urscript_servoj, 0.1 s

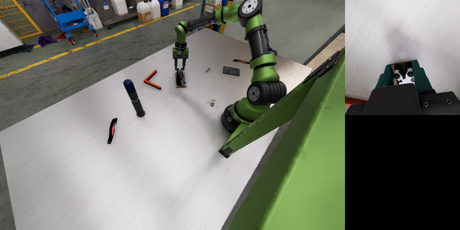R joints 39 57 50 79 -63 80 35, 489 -71 41, -7 7 -100, -67 -74 0, 41. Camera 29 451 532, 38 -38 -84, -70 -71 0
servoj([0.6824, 0.9891, 0.8746, 1.3834, -1.0936, 1.3957, 0.6077])
rq_move(145)

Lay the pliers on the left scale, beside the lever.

servoj([0.6798, 0.9963, 0.8696, 1.3842, -1.0941, 1.3851, 0.6124])
rq_move(172)
